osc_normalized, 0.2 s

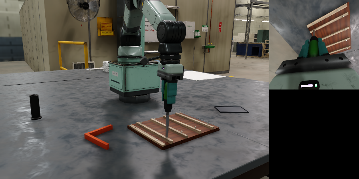R 585 -198 171, 0 0 -100, -98 21 0, 29. Camera 1164 -663 371, -85 48 -22, 50 87 0

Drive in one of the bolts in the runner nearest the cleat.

[0.000, 0.000, 0.000, 0.000, 0.000, 0.000, 0.99]
